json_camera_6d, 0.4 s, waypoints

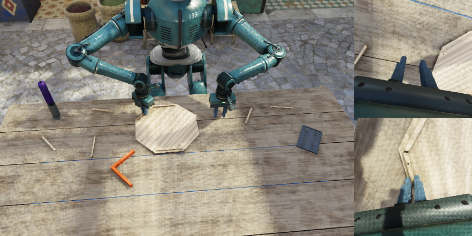R -167 -31 1423, 1 67 75, 78 47 -42, 8. L 201 -16 1292, -1 66 75, -100 6 -6, 30. Base. Camera 1064, 0 -67 -75
{"right": {"position": [-0.167, -0.031, 1.423], "rotation": [0.632, -0.581, 0.513, 0.775, 0.468, -0.425], "gripper": 0.008}, "left": {"position": [0.201, -0.016, 1.292], "rotation": [0.084, 0.746, -0.660, -0.996, 0.057, -0.062], "gripper": 0.030}, "base": [0.000, 0.000, 0.000]}

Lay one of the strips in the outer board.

{"right": {"position": [-0.168, -0.036, 1.421], "rotation": [0.632, -0.582, 0.511, 0.775, 0.468, -0.425], "gripper": 0.000}, "left": {"position": [0.201, -0.016, 1.292], "rotation": [0.084, 0.746, -0.660, -0.996, 0.057, -0.062], "gripper": 0.030}, "base": [0.000, 0.000, 0.000]}
